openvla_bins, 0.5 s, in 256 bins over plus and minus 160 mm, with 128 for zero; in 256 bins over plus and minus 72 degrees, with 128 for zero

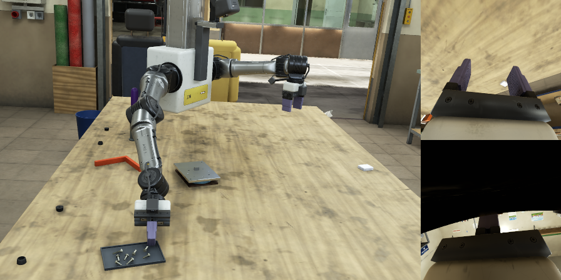R -153 256 1158, 5 76 -65, 99 3 11, 0. L 333 -135 1818, -6 95 30, 66 -19 72, 72. Base. Camera 633, 6 -95 -31

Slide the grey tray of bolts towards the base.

129 131 129 128 128 128 0 128 128 128 128 128 128 195 128 128 128
